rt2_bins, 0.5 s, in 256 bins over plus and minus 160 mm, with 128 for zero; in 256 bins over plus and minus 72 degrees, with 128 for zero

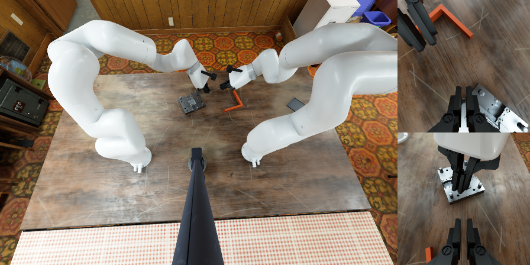R 431 -183 150, 0 77 -64, 100 0 0, 8. L 427 -74 132, -22 -46 -86, -89 46 -2, 6. Camera -104 -3 782, 36 -2 -93, -5 -100 0

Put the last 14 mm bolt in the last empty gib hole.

0 128 128 128 128 128 128 229 120 151 112 129 134 76 255
